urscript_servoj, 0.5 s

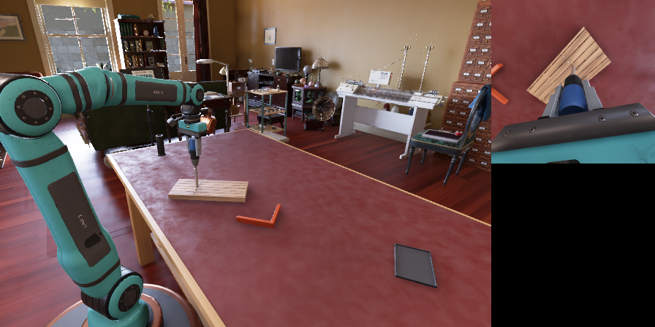R joints 5 -14 115 0 80 9, 505 -38 189, 1 1 -100, 24 97 1, 35. Base. Camera -397 -642 578, 85 36 -38, 39 -92 0
servoj([0.0863, -0.2506, 2.0021, 0.0018, 1.3877, 0.1593])
rq_move(173)
set_base([0.000, 0.000, 0.0000])

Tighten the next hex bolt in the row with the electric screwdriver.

servoj([0.0859, -0.2495, 2.0095, 0.0020, 1.3802, 0.1596])
rq_move(196)
